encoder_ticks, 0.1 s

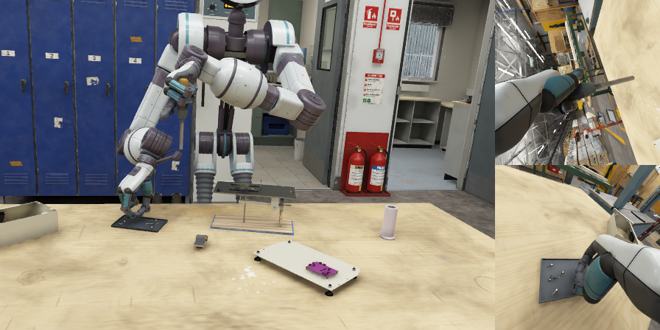R joints 19 25 -6 111 -3 -84 64, 620 -370 19, 10 9 -99, 64 -76 -1, 0, tips 24 49 133, 28 65 135, 9 56 78. L joints 80 2 -68 95 -6 -83 -7, 790 -208 398, 77 49 -41, -55 83 -5, 0, tips 85 -118 98, 31 -41 87, 8 -44 69. Torso joints 519. Base. Camera 1966 -312 532, -95 20 -24, 19 98 6
2259,2333,1976,3310,2009,1088,2778,0,24,49,133,28,65,135,9,56,78,2954,2071,1278,3128,1976,1100,1966,0,85,-118,98,31,-41,87,8,-44,69,519,0,0,2048

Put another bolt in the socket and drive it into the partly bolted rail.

2286,2261,1977,3290,1883,980,2887,0,25,52,131,29,63,133,9,56,78,2954,2071,1280,3128,1979,1099,1966,0,83,-118,98,32,-42,81,7,-49,68,519,0,0,2048
